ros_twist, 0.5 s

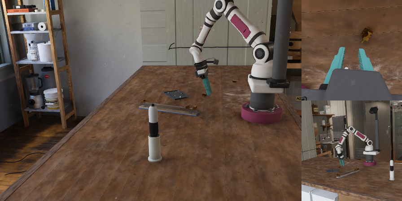R 235 -271 32, -29 -2 -96, -14 -99 6, 28. Camera 206 1356 516, 20 -93 -31, -98 -20 -4

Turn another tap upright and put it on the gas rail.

twist: {linear: {x: 0.042, y: -0.042, z: 0.012}, angular: {x: -0.04, y: -0.41, z: -0.51}}
gripper: {position: 0.028}
